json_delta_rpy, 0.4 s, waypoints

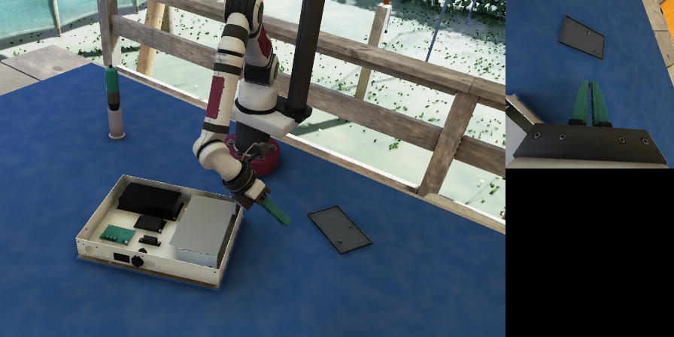R 260 249 89, -41 56 -72, 42 82 39, 6. Camera 969 546 768, -71 -39 -58, -54 84 9

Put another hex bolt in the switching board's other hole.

{"arm": {"position": {"x": 94.1, "y": -95.7, "z": 18.5}, "rotation": {"roll": -6.4, "pitch": -23.0, "yaw": 11.3}, "grip": 0.00}}
